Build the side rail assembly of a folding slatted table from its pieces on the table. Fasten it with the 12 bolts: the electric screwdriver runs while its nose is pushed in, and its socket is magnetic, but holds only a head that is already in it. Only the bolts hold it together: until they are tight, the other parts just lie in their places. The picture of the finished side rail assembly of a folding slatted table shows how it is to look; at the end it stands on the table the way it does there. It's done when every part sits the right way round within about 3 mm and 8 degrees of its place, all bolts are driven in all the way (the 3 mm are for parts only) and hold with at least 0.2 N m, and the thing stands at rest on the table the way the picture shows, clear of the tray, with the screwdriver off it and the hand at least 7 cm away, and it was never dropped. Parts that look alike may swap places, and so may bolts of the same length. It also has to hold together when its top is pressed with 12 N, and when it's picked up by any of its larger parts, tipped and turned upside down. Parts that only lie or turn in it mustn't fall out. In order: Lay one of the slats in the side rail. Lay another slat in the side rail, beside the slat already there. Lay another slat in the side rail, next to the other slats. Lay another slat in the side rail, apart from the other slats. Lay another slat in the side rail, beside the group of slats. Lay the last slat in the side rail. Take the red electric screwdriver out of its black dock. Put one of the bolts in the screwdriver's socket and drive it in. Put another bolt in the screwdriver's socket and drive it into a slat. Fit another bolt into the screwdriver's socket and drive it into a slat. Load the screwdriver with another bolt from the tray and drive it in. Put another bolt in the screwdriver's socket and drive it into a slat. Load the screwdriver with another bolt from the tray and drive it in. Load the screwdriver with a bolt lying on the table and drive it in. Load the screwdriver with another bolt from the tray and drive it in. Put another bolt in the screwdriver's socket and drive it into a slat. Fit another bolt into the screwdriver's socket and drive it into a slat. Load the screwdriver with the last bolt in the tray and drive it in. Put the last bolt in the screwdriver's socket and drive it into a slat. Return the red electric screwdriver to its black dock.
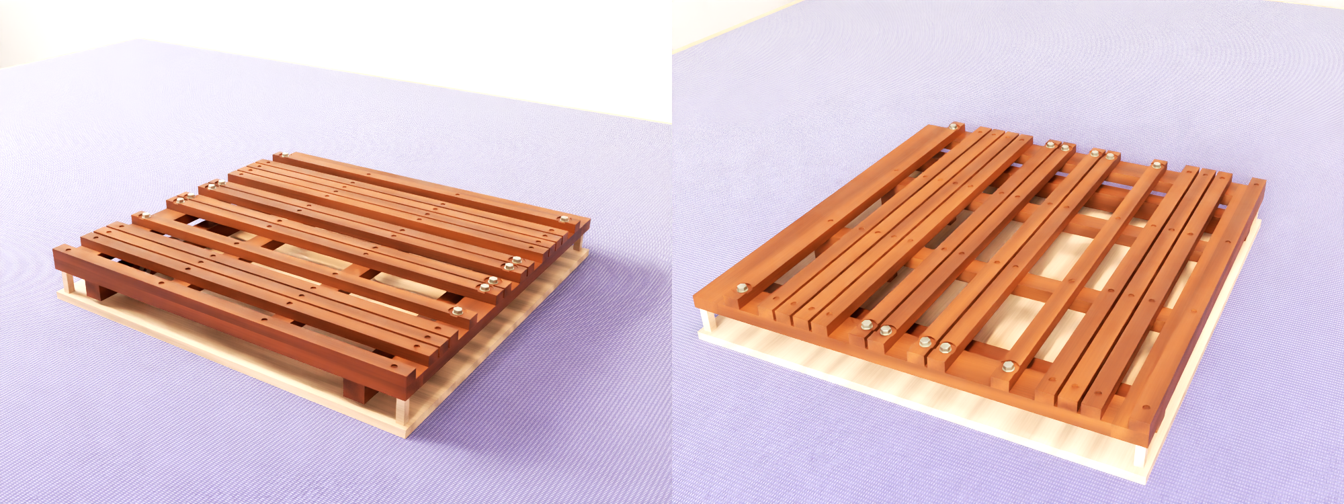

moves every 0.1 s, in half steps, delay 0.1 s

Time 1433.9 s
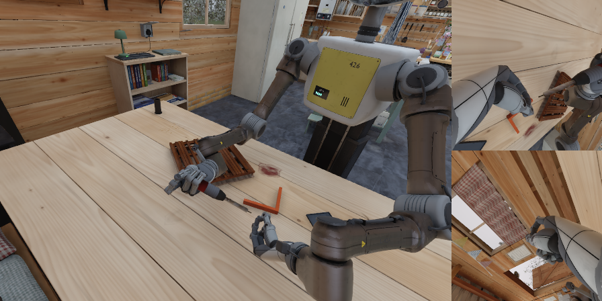C535 R483582348507415447444541428000t525584619i526583597m506536562r488532559e541613467 L534624344488503599542409508000t519454622i520444623m507453574r489456566e633596333

R490482559506498510500 L461494554481506505500
R505486570510498515500e459506585 L457486560473510510500
R513490575512498519500 L458482559468512514500
R519492574511496521500 L462482556467514515500
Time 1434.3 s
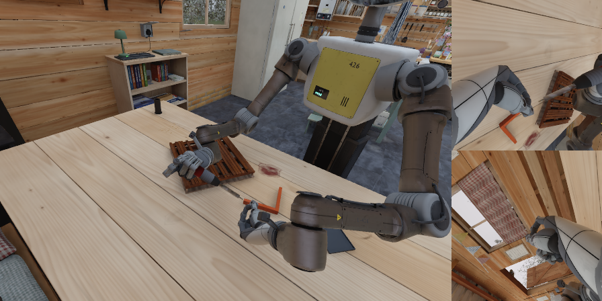C535 R483579361516420442440539430000t525584619i526583597m506536562r488532559e533614485 L526623355494520598548415520000t519454622i520444623m507453574r489456566e628596335

R524494573510494522500 L463482555467514515500
R527496572512494523500 L465486554469516517500
R527496572512496523500 L468488553471516518500
R527496572512496523500 L472488555471516518500
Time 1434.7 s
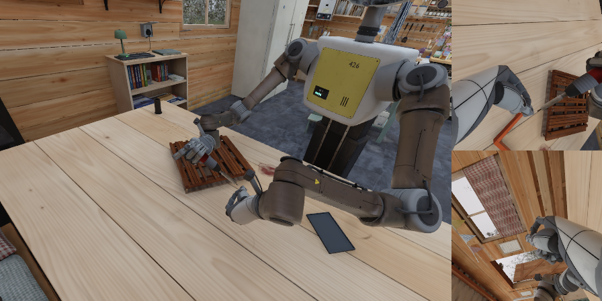C535 R488579374528428437437536431000t525584619i526583597m506536562r488532559e528613500 L519621364501539592559425531000t519454622i520444623m507453574r489456566e623595336

R527496572512496523500 L472490555472516520500
R528496570512496523500 L473492554473518521500
R528494570512494523500 L475494553474518520500
R528494570512494523500 L477496554473518521500
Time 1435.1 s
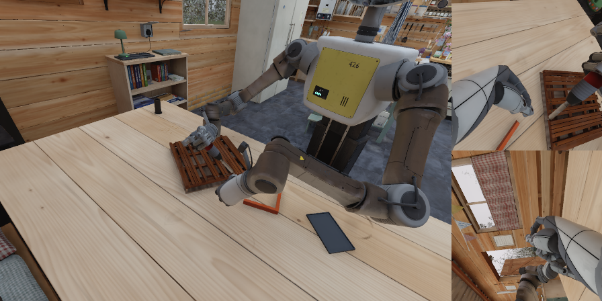C535 R495580390542441431433530433000t525584619i526583597m506536562r488532559e523606524 L512621376506560580574444537000t519454622i520444623m507453574r489456566e616594339

R529494569512496523500 L477498554475520522500
R529496569512496523500 L480500553477520523500
R527494568512496523500 L483500553477520523500
R527494568513496524500 L485502552477518523500
